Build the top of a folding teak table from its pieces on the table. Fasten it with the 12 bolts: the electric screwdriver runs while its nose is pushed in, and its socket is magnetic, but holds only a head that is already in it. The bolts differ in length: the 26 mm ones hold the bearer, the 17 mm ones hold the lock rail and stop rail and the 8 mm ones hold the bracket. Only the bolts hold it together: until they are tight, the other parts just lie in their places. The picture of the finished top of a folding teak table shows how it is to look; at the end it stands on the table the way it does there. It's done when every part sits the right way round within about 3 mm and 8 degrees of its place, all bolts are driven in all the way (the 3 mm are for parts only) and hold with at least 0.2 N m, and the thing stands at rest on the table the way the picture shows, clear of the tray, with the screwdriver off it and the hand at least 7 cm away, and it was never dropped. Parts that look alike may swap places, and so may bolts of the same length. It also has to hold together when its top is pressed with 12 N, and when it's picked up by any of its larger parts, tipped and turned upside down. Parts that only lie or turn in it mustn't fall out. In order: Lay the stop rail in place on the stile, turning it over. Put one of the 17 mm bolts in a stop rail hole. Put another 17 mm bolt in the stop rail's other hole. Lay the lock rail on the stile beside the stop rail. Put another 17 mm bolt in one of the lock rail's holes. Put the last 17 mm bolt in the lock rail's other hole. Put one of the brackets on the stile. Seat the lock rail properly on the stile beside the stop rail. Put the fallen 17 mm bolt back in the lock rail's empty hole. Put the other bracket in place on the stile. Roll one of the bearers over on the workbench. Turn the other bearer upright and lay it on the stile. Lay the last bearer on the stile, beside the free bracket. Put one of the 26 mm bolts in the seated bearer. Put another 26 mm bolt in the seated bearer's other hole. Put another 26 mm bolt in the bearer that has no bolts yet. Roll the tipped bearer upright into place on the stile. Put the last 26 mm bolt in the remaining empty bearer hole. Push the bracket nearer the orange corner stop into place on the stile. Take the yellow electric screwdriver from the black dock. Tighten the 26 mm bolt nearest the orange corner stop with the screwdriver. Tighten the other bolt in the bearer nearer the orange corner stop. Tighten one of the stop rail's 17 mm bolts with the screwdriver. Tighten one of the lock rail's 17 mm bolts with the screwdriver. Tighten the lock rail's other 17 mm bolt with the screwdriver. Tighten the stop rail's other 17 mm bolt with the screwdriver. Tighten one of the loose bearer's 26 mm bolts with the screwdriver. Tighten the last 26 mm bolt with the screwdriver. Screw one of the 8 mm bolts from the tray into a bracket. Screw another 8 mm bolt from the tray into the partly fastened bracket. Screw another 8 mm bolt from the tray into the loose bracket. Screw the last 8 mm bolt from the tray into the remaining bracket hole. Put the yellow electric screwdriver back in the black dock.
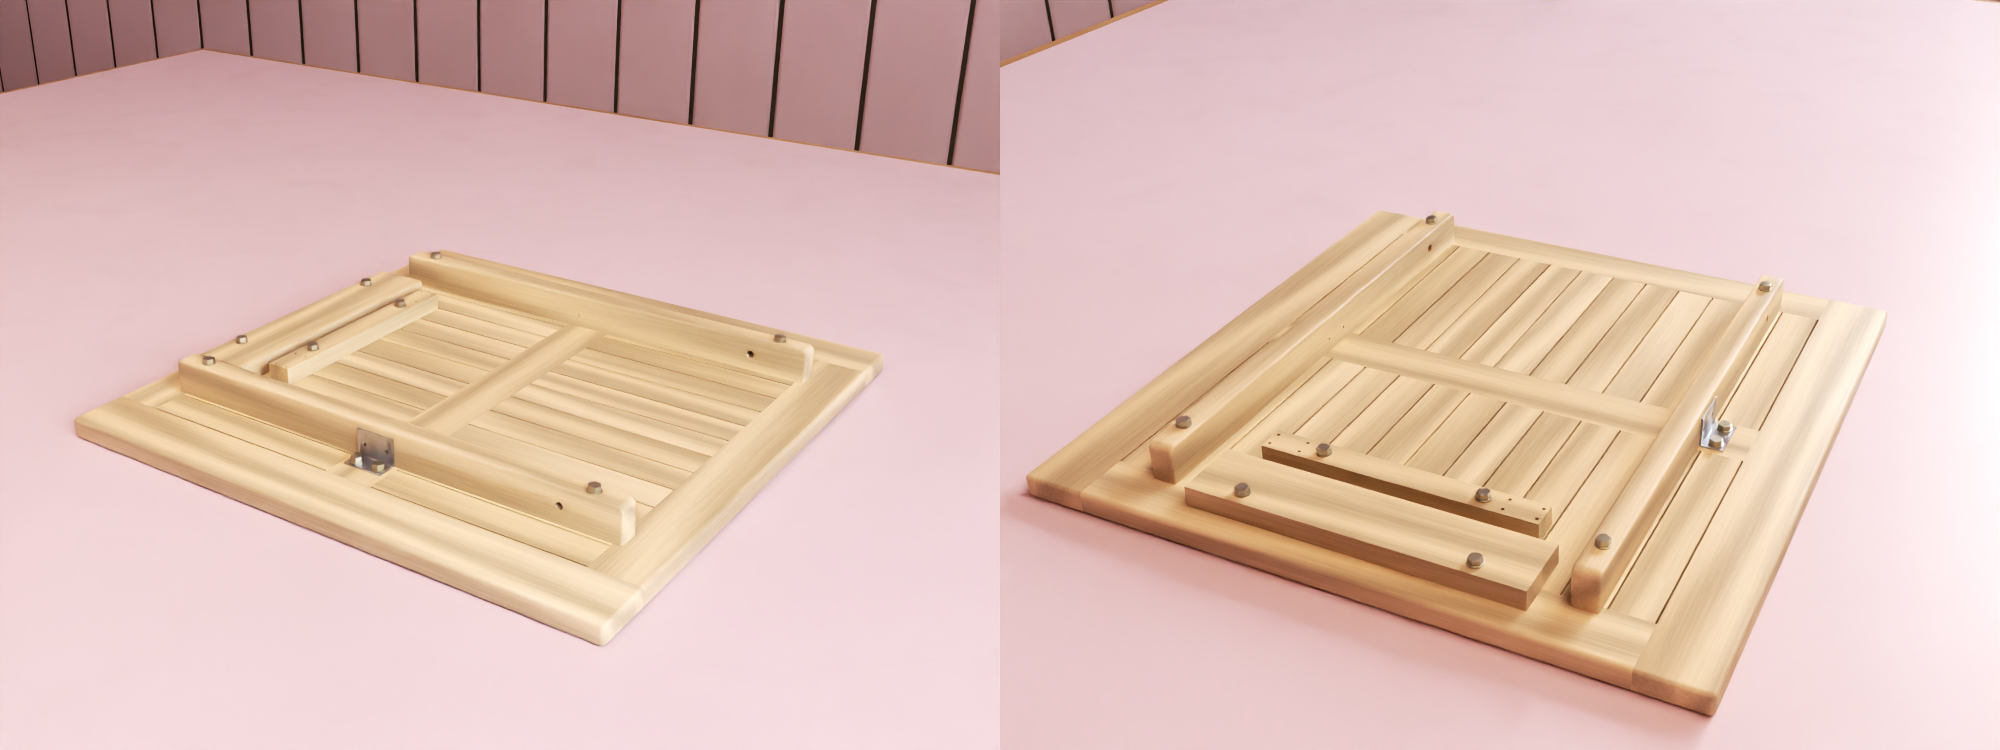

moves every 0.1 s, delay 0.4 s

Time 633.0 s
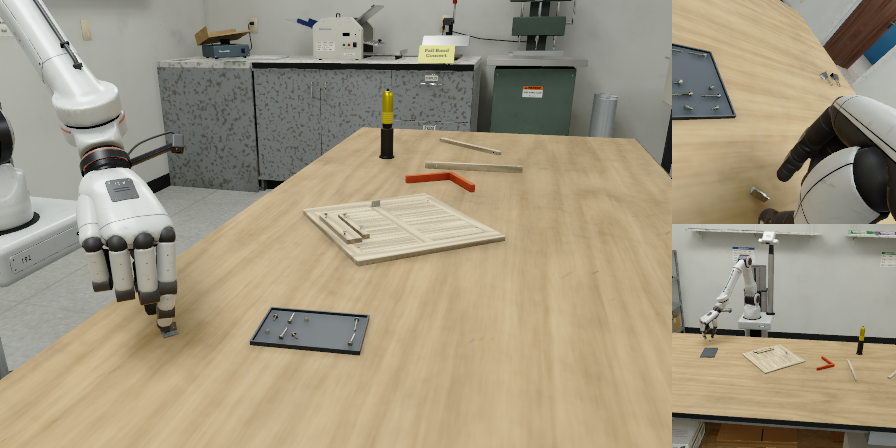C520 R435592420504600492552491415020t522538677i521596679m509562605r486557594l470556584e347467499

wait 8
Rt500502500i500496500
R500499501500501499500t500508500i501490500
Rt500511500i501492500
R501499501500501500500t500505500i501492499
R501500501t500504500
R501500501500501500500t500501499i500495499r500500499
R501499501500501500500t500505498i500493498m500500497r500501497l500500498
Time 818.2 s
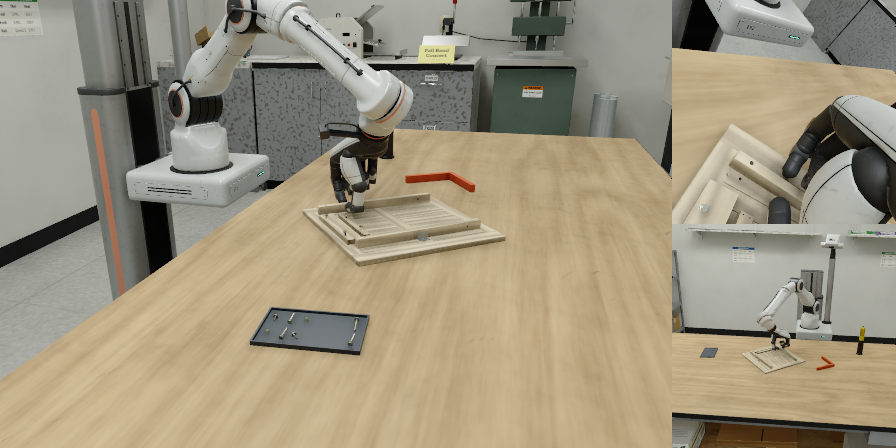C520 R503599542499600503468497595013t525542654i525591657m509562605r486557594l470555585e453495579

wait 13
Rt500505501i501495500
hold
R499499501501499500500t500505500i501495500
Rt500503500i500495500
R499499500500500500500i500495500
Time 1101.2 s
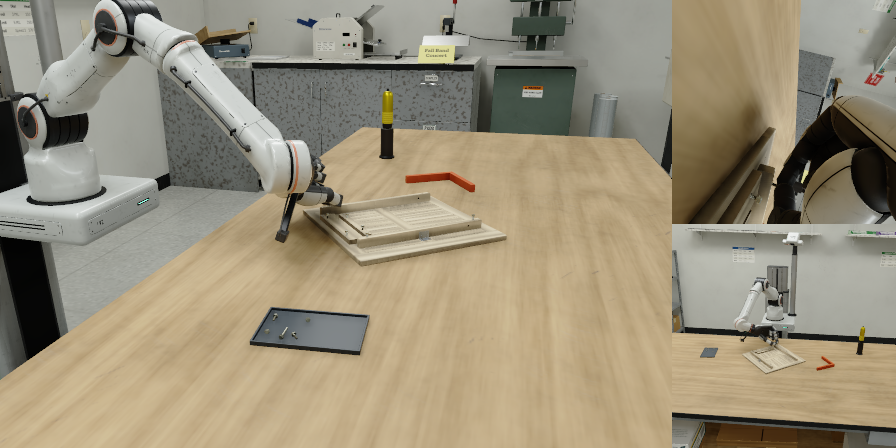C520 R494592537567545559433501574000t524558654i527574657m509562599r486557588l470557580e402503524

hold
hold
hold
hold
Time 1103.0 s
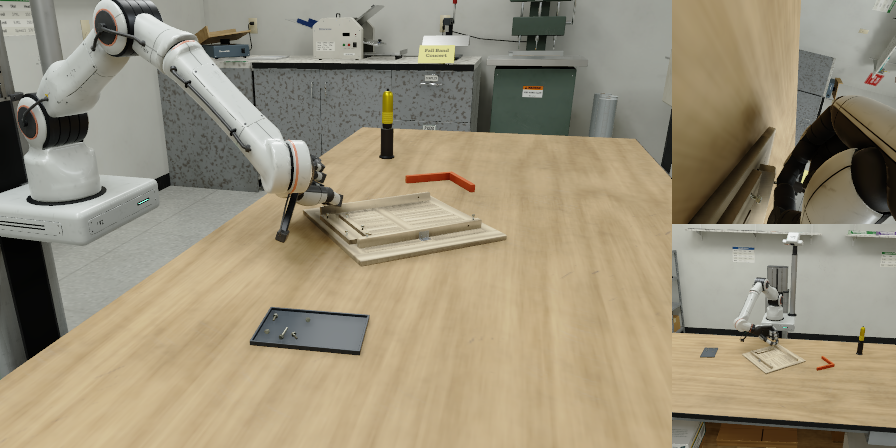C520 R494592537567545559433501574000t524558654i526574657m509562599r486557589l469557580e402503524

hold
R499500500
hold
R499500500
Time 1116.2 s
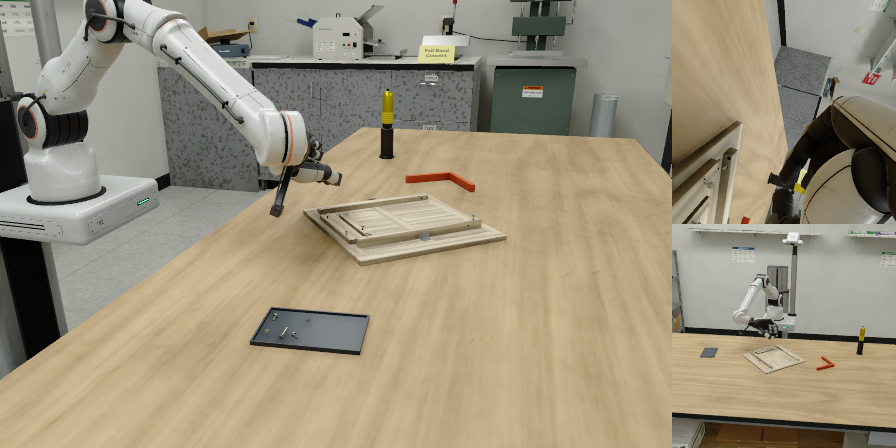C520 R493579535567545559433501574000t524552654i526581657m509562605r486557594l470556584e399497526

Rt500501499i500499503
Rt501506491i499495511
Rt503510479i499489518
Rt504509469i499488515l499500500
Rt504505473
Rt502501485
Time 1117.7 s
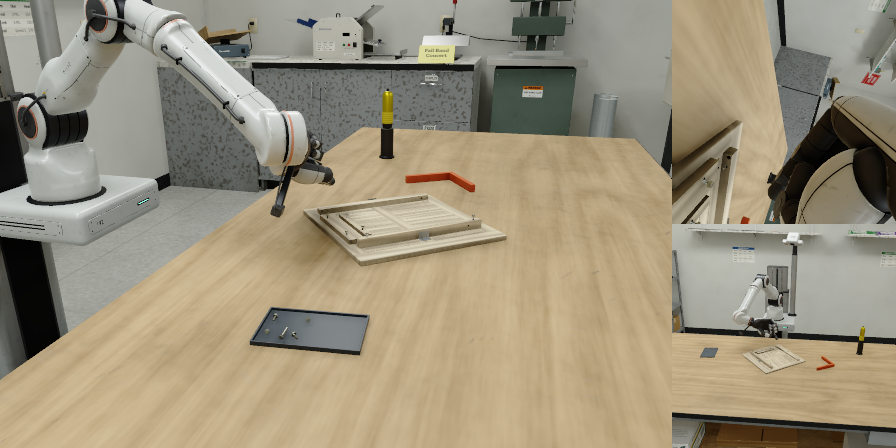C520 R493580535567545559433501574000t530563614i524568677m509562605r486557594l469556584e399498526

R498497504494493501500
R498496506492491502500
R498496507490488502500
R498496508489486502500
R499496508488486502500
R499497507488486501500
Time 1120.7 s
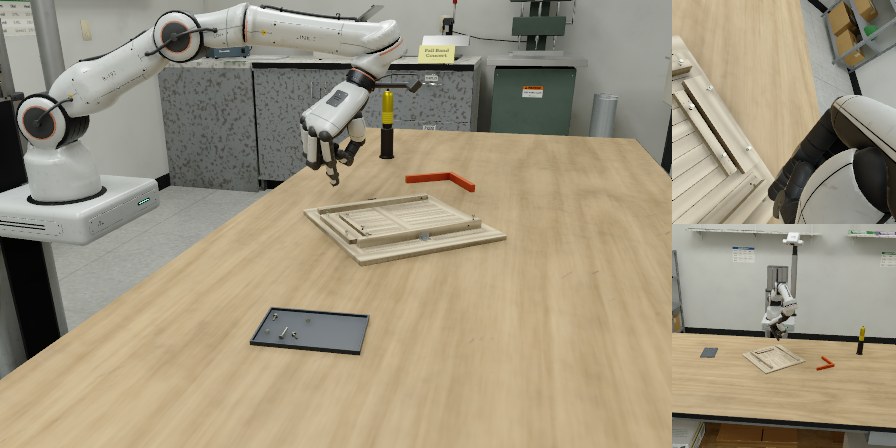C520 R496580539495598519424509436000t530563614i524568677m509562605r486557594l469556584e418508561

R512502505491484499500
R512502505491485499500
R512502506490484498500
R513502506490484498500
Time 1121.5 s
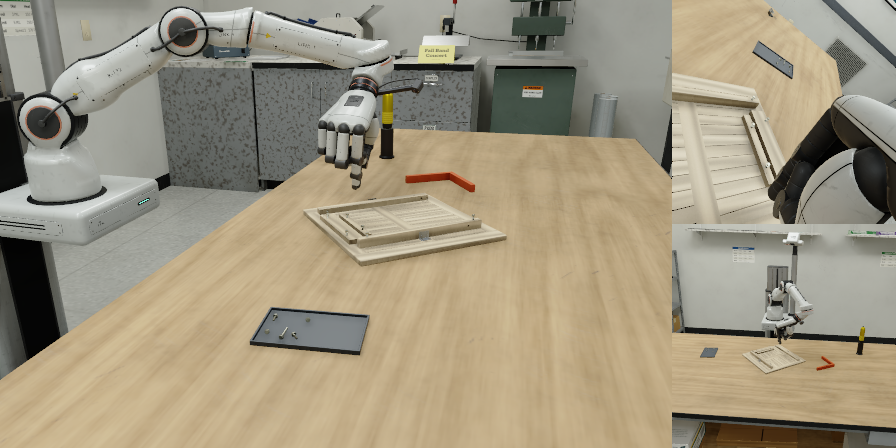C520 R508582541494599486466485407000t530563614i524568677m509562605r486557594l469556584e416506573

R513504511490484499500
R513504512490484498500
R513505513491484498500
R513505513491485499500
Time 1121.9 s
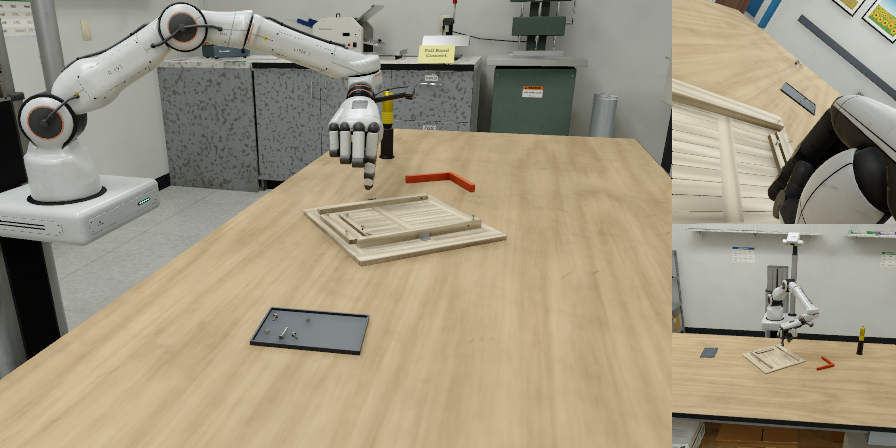C520 R515584544499596471490471405000t530563614i524568677m509562605r486557594l469556584e415504578

R511504513491486499500
R509504511493488499500
R506502507495491499500
R504501504497495499500
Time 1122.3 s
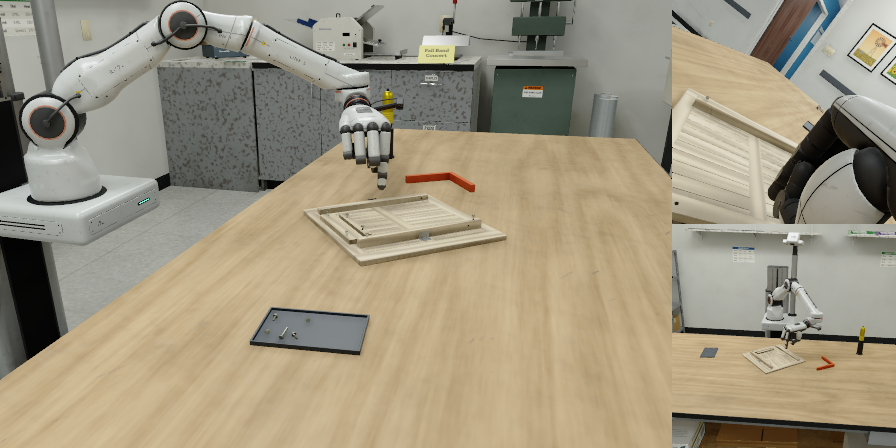C520 R522585548509591459512458410000t530563614i524568677m509562605r486557594l469556584e413503583

R501500502499498499500
hold
hold
hold
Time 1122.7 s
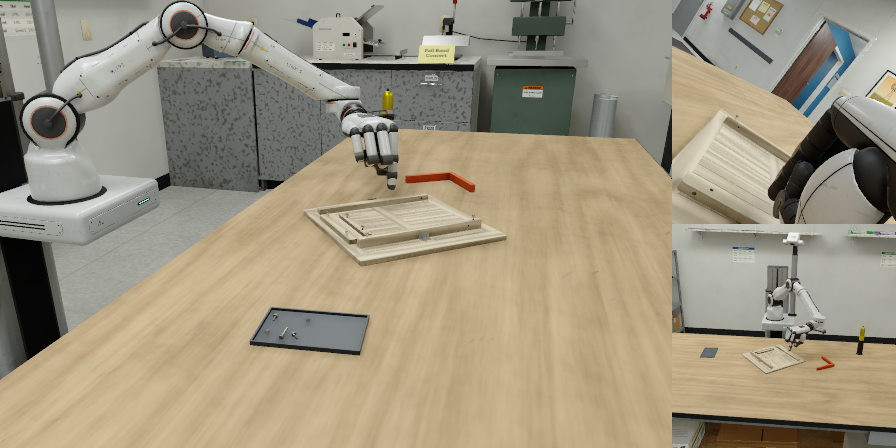C520 R527587553517585451528448419000t530563614i524568677m509562605r486557594l469556584e412503585

hold
hold
hold
hold
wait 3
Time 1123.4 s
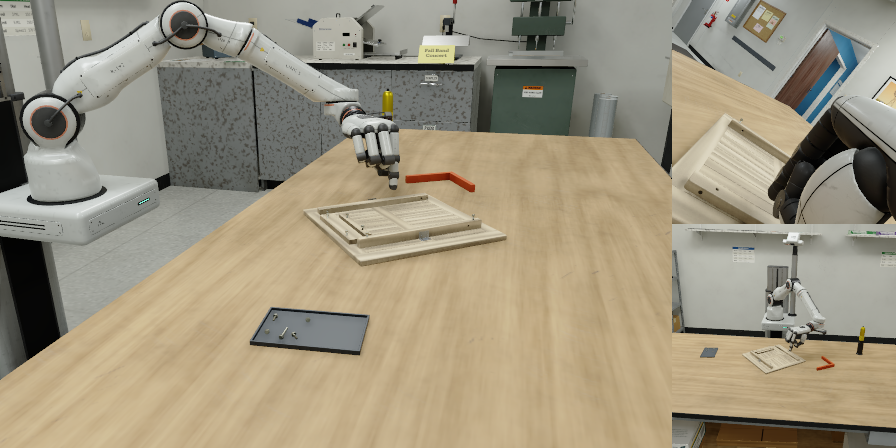C520 R528587553518585450529447420000t530563614i524568677m509562605r486557594l469556584e412503586

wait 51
R498502500500499500500
R497507500
R496510500500499500500
R496510499499499500500
R497506499499499500500
R498502500500499500500
hold
hold
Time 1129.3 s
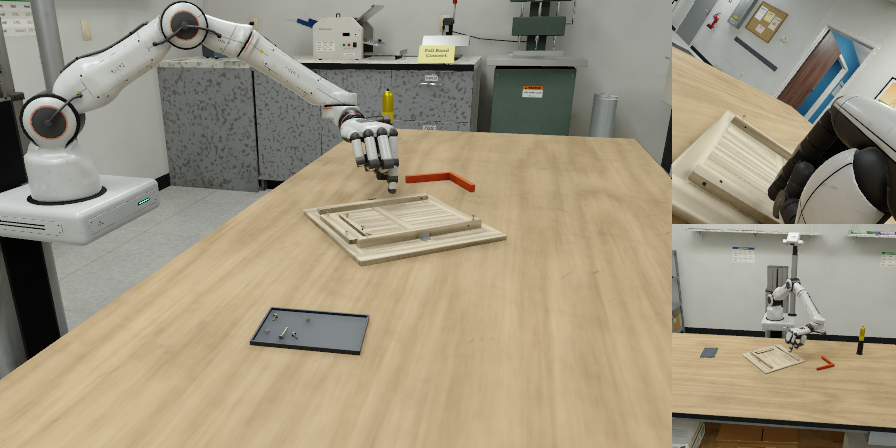C520 R527590553519585450530447421000t530563614i524568677m509562605r486557594l469556584e412503586

hold
hold
R499500499
R499503498
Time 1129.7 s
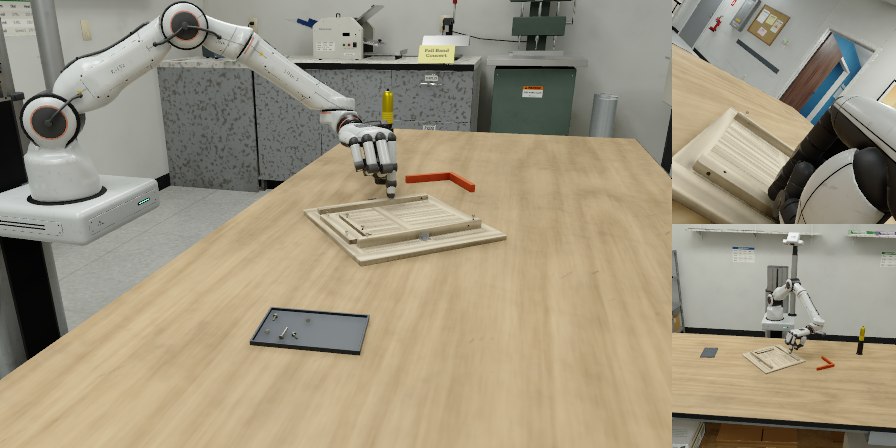C520 R526592554519584450531446421000t530563614i524568677m509562605r486557594l469556584e412503586

R499504498
R499503499i500498499
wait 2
R499501498i500499500
R500501496i500498500
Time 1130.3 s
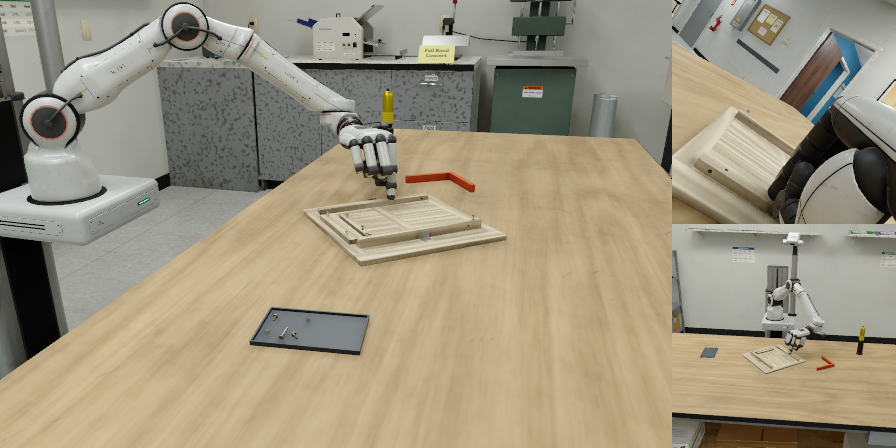C520 R527593553520584450531446422000t530563614i524568677m509562605r486557594l469556584e413504586

R501502495i500499500
R501502494
R500501494i500499500
R500501494
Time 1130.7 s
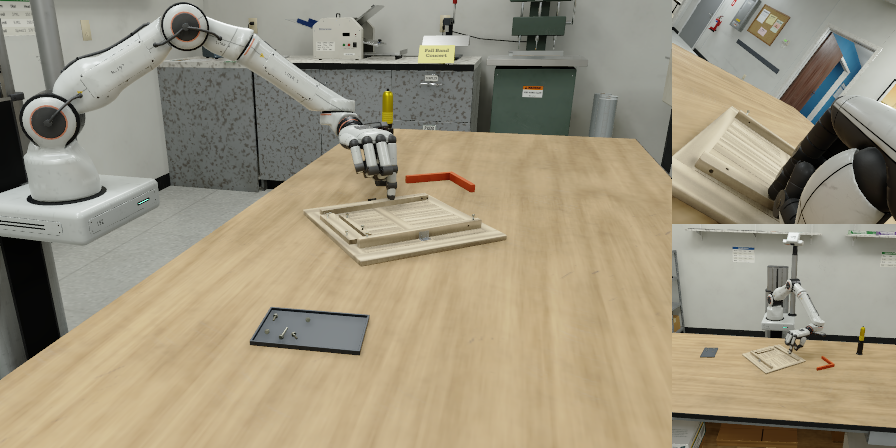C520 R527593553520584450531446422000t530563614i524568677m509562605r486557594l469556584e413504586

R500502494i500501500
R501503495
R501503495
R500504495
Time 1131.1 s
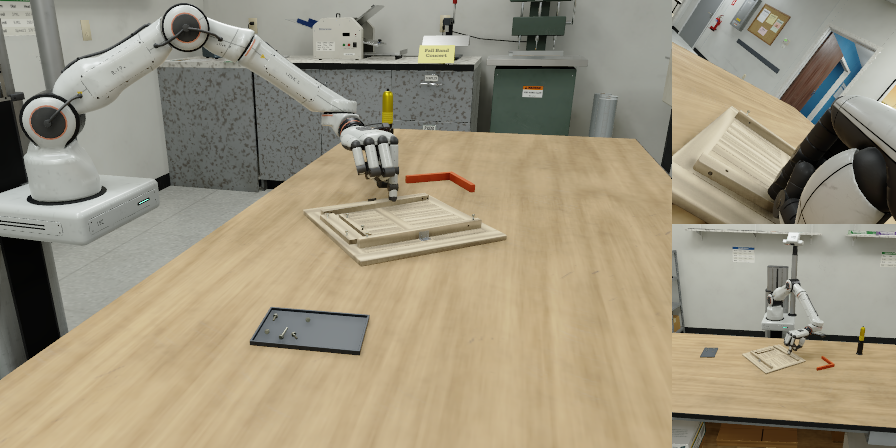C520 R527594551519584450531446421000t530563614i525567677m509562605r486557594l469556584e413504585

R500504494i499504501
R500503494
R500502495i499505502
Ri499505502
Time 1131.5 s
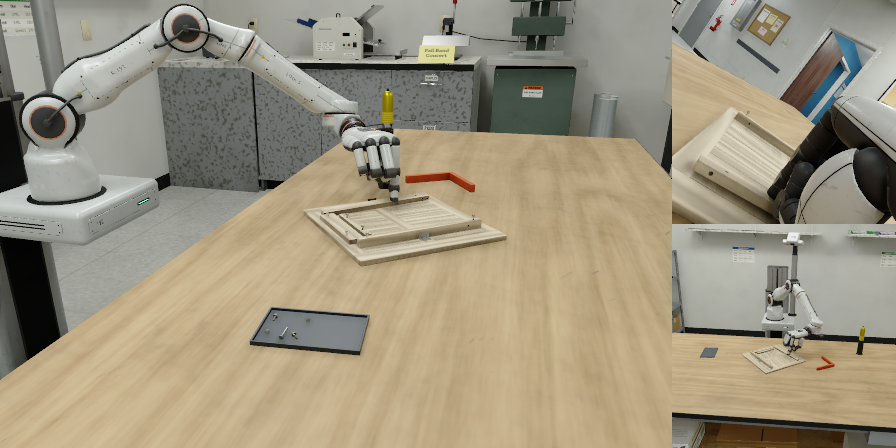C520 R528594549520584450531446421000t530563614i525565676m509562605r486557594l469556584e414505584

hold
Ri500501500
R499499499
R499499499
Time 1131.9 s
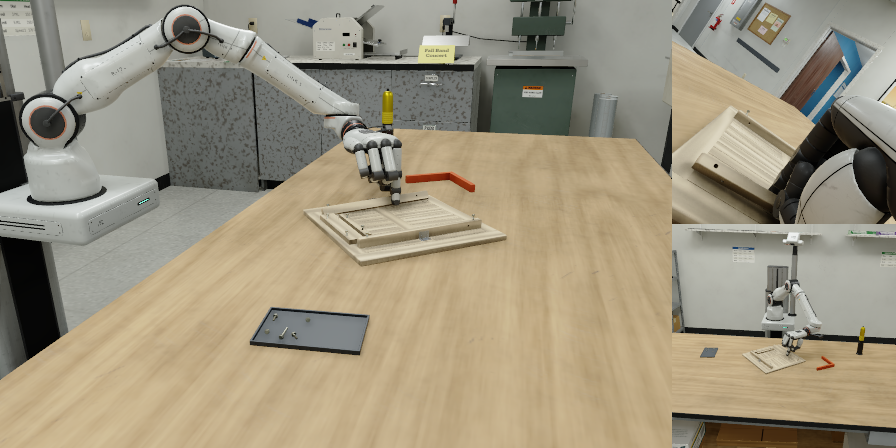C520 R529595547519585450531447421000t530563614i525565676m509562605r486557594l469556584e414505583

Ri500499500
R500498498i500500501
R500496496
R500491496
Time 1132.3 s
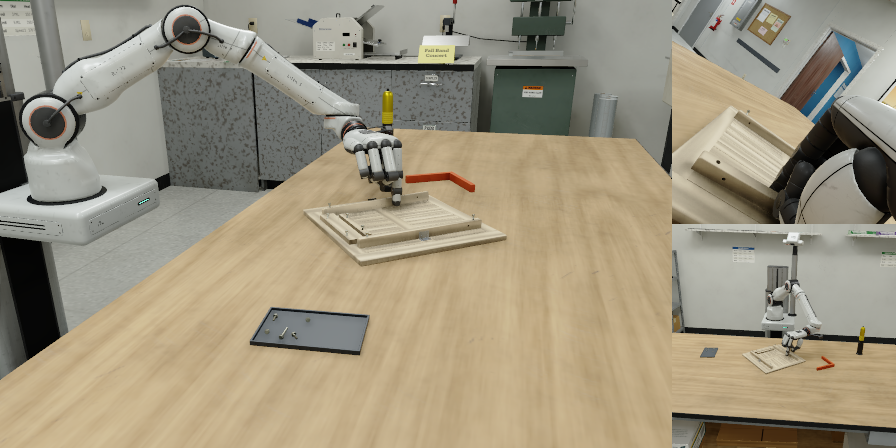C520 R529595547519584450531446421000t530563614i524568677m509562605r486557594l469556584e414505583

R500486497
R500482498
R499480498
R499480498
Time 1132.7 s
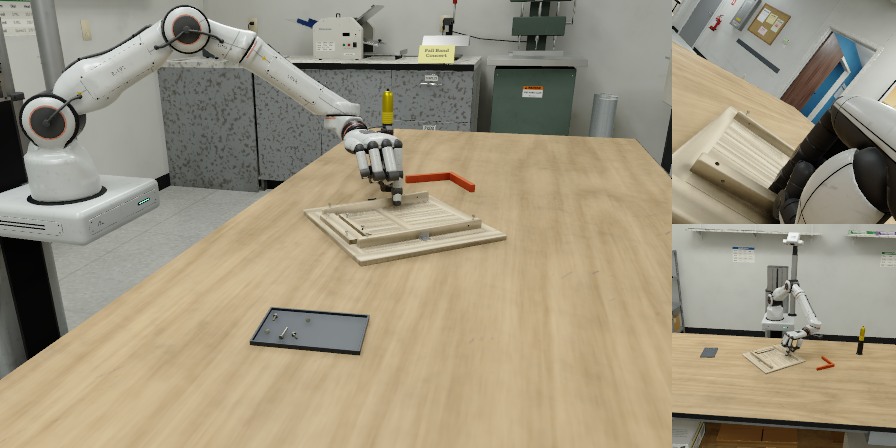C520 R529594546519584450531446422000t530563614i525568677m509562605r486557594l469556584e414505583

R500481498
R500487499
hold
hold
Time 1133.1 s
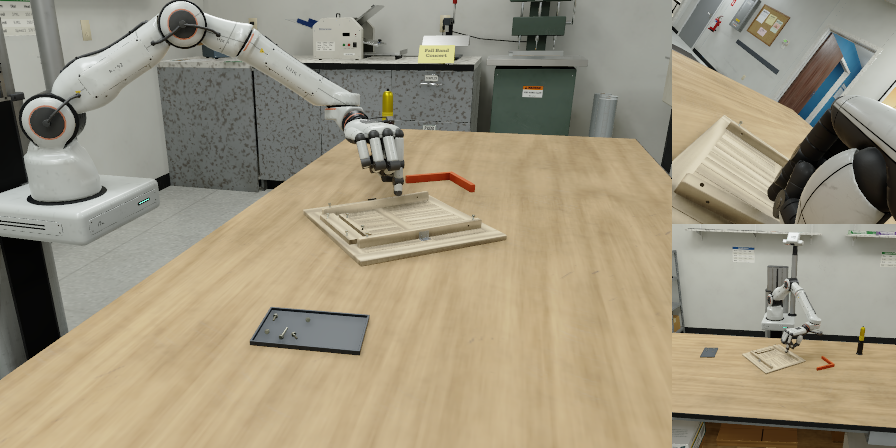C520 R529588546519584450531446421000t530563614i525567677m509562605r486557594l469556584e413502582

hold
hold
hold
hold
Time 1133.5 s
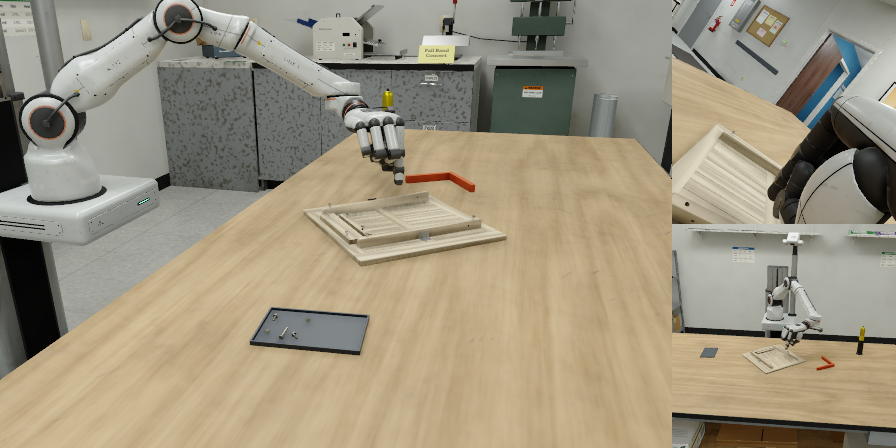C520 R530582545519585450531447421000t530563614i525567677m509562605r486557594l469556584e411500582

hold
hold
hold
hold
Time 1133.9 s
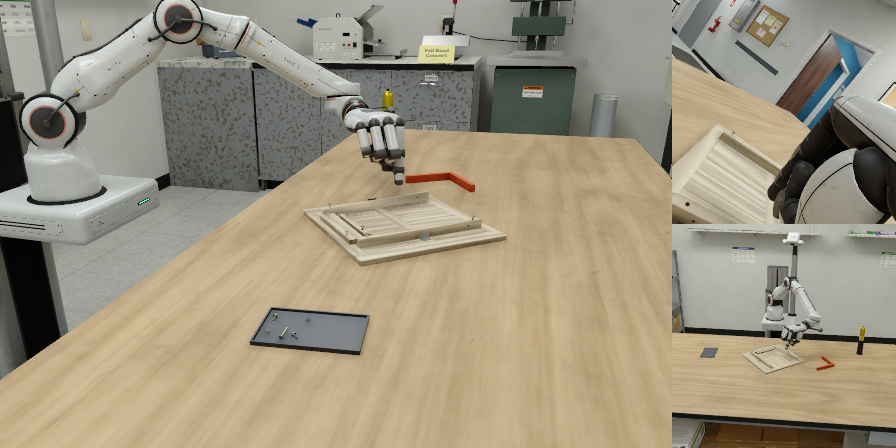C520 R530582545519584450531446421000t530563614i525567677m509562605r486557594l469556584e411500582

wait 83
R499496499
R499493499
R498493499
hold
R499499500
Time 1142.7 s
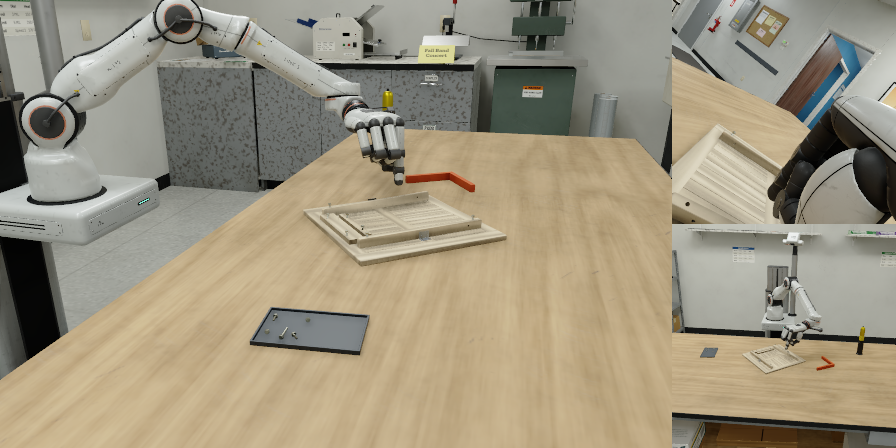C520 R530582545519584450531446421000t530563614i525567677m509562605r486557594l469556584e411500582

hold
hold
hold
Rt500500502i499503501
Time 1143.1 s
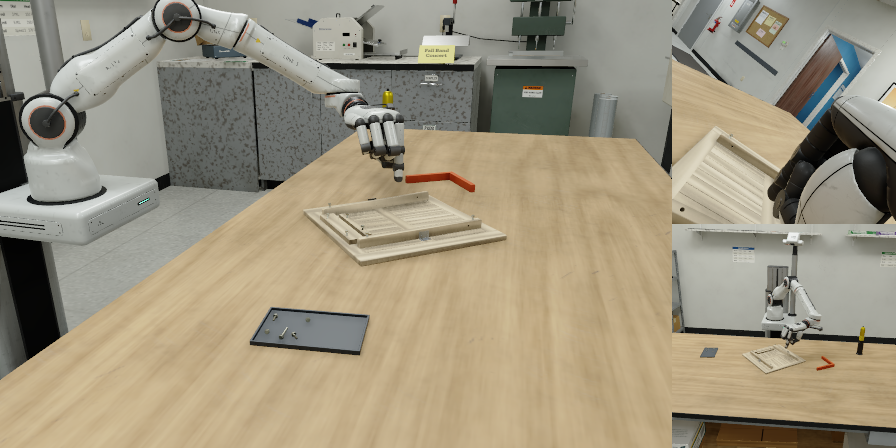C520 R529581545519584450531446421000t530563614i525567677m509562605r486557594l469556584e411499582

Rt499499518i499518504m500500511
Rt496480550i498544506m498509538
Rt491443560i504566502m498546564
Rt493427541i508564497m498580558l501500500
Rt496441513i508542495m499567533
Rt500475500i506519496m504537507l501500500
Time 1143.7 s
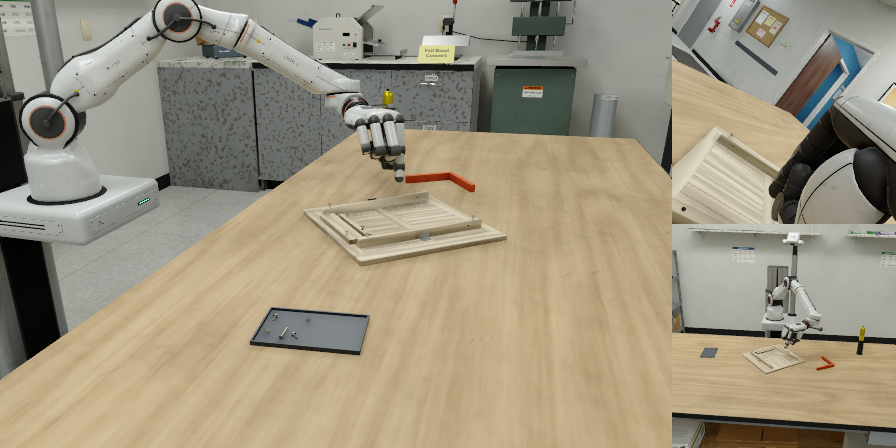C520 R530581545519584450531446421000t530563618i524571678m509561607r486557594l469556584e411499582

Rt500492499i503511497m503518500
Rt500496499i502506498
hold
hold
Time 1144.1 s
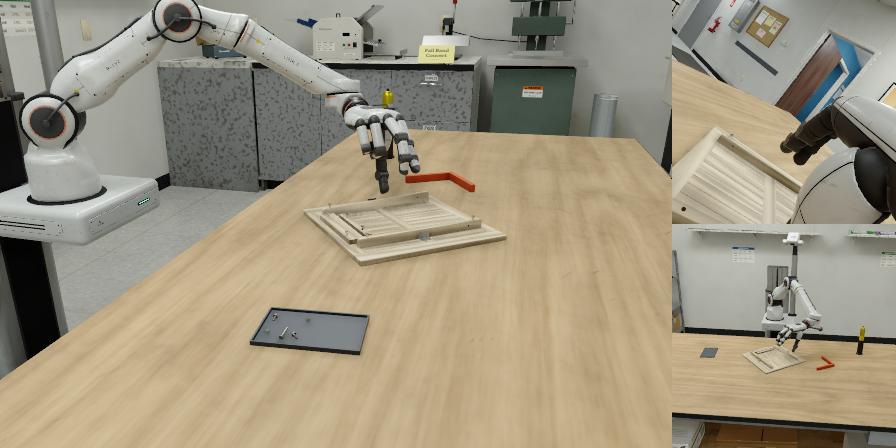C520 R530581545519584450531446421127t522490676i531640680m506636678r486557594l469556585e411499582

R491497496503500502500t500507501i501496500m500494500
R476493490507500505500t500512502i501491500m500488500
R464489485510500507500t500512501i500492499m500488500
R460489484512499508500t499512500m500488500
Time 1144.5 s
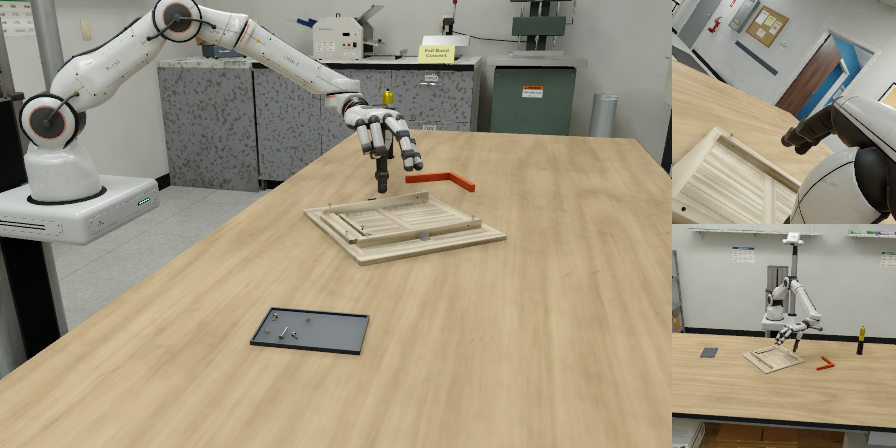C520 R530581545519584450531446421136t522484675i533645678m509649678r486557594l470556585e411499582

R460492484513499508500t499510500i500494499m500488500
R460496484513500507500t500511500i500489500m500488500
R460499484513500506500t500511500i500487500m500488500
R459502484513499504500t500510500i500488500m500488500
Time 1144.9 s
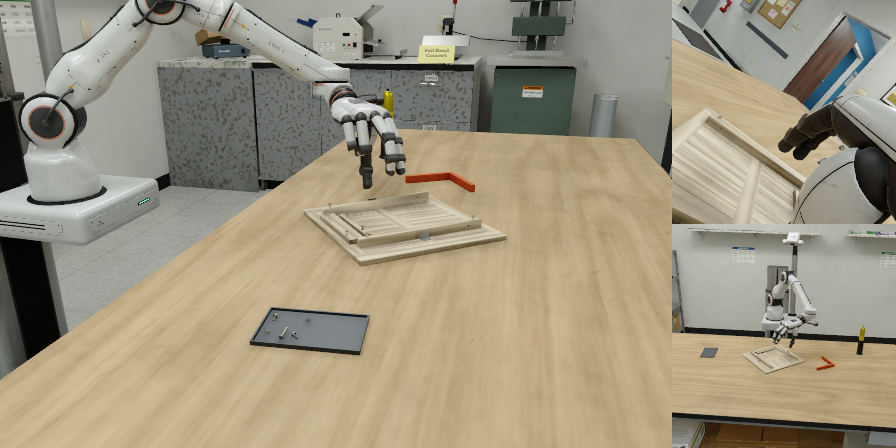C520 R518579542513591460535458416118t522497677i534635679m509637678r486557594l470556585e404490578

R459504485513499503500t500510500i500488500m500488500
R459506484513500503500t500509500i500488500m500488500
R467505487511500502500t500509500i500488500m500488500
R483502494t500509500i500488500m500488500
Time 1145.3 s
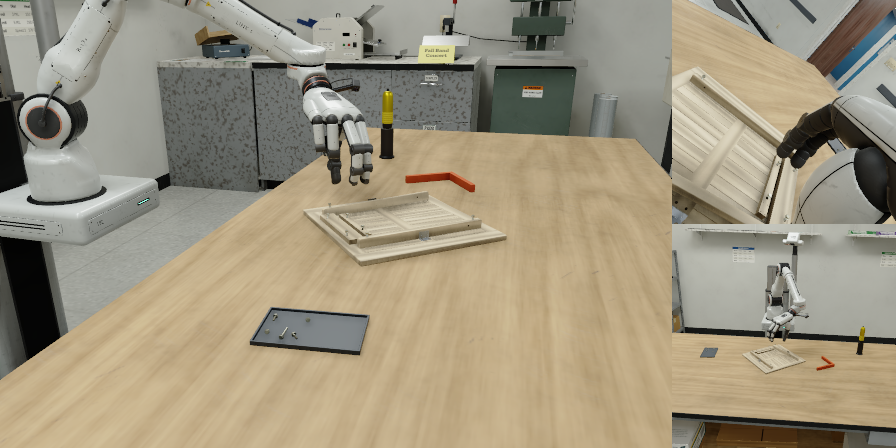C520 R503578537505597476539476411095t521508677i533625678m509624678r486557594l470556585e389477571

Rt500509500i500488500m500488500
R500499500t500510500i500488500m500488500
Rt500510500i500489500m500495500
Rt500511500i500495500m500495500
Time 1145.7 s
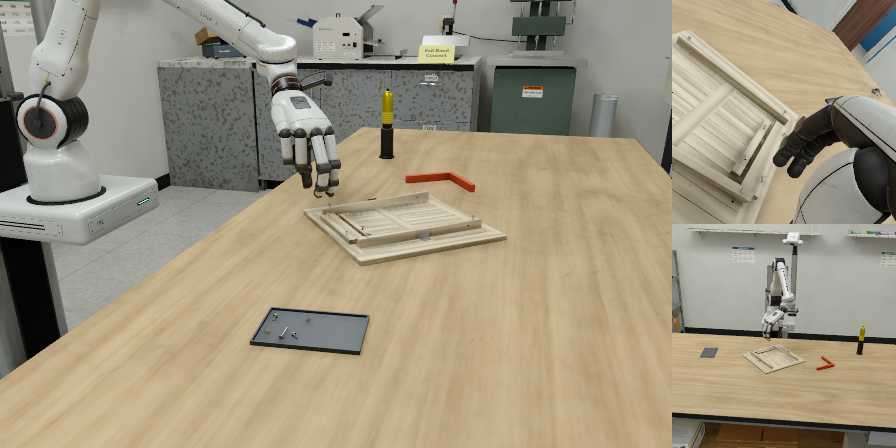C520 R485581531503600495541494409065t521521677i533608678m509607678r486557594l470556585e375469565

Rt500502500i500499500m500499500
Rt500503499i500498499m500495499r500500499l501500499
Rt501506498i500494499m500494498r500500496l501500496
Rt501509498i500493499m500494498
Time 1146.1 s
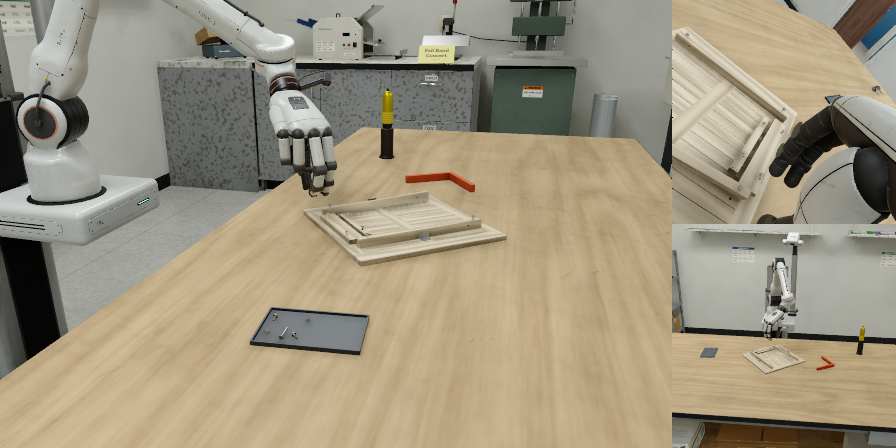C520 R485581531502600495541495409042t521532677i533595678m509595678r486557594l470556585e375469565

Rm500496499r500500496l501501496
Rt500505499r500500496l501501496
Rr500500496
Rt500503500r500501496l500501497
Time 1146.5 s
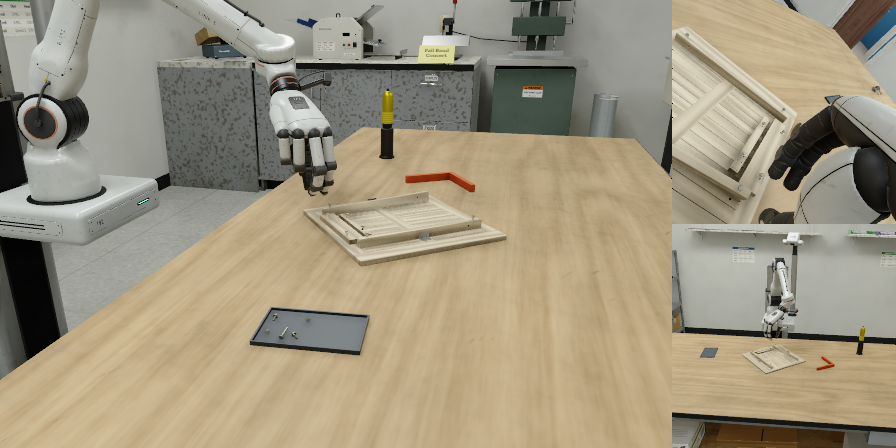C520 R485581531502600495541494409028t522540676i533589677m509589677r486557591l470556582e375469565

Rt499496502i500505501m500505502r500500503l500499503
hold
Rl500499503
Rr500500503l500500503
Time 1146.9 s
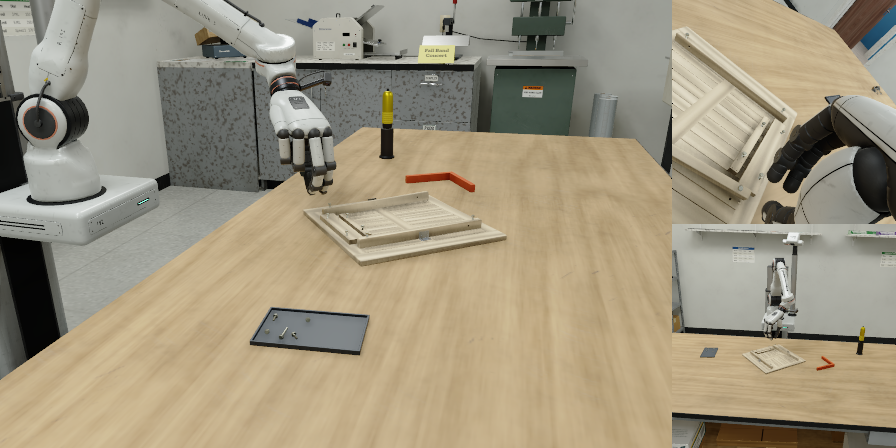C520 R485581531502600495541494409019t522546674i533586677m509586676r486557586l470557578e375469565

Rr500500503
hold
Rr499500502l500500502
hold
hold
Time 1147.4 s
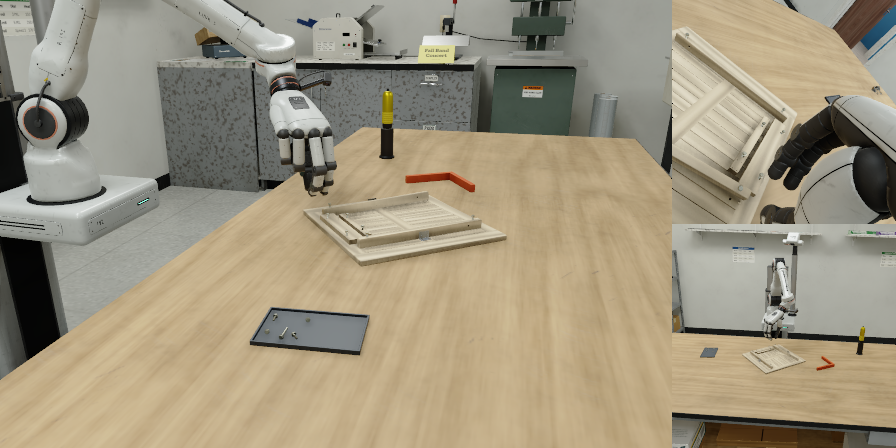C520 R485581531502600495541494409028t521542676i533591678m509591678r486557590l470556581e375469565

Rl501500501
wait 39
R502499501
R506500502
R512500504
R517501507500499500500
R522501509
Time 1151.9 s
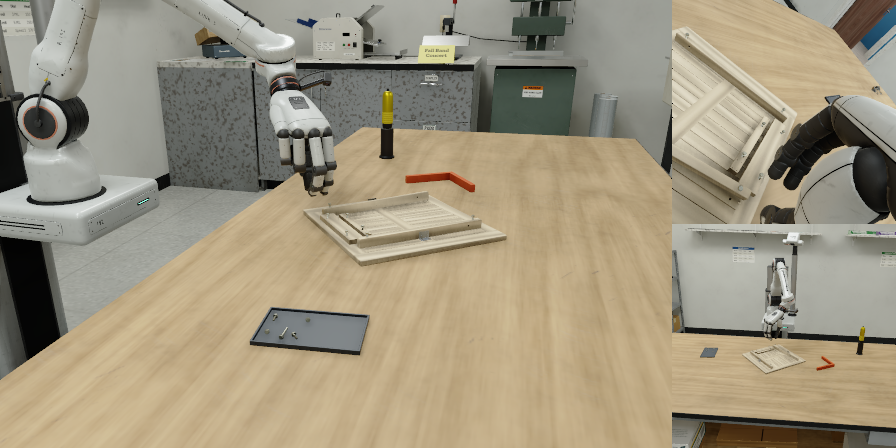C520 R485581531502600495541494409028t521542677i533591678m509591678r486557594l470556585e375469565

R526501510
R527502511500499499500
R526502512
R524504511
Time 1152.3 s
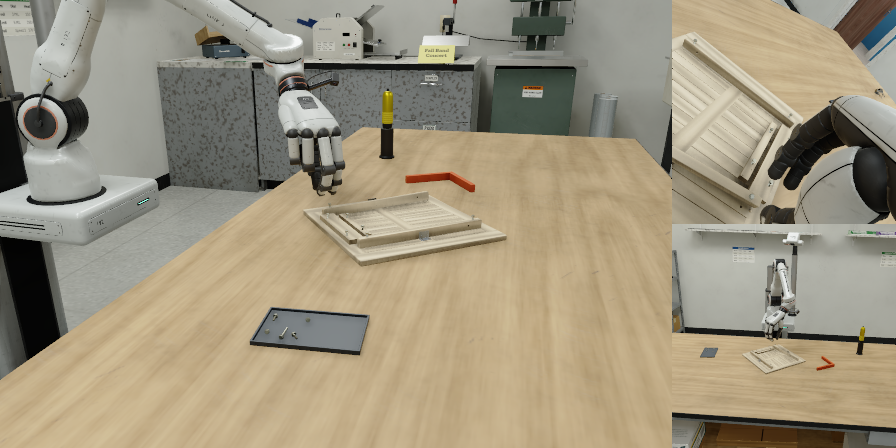C520 R491582533502600495541495409028t521542677i533591678m509591678r486557594l470556585e379471566

R521506510
R518509508
R514510506
R509511504
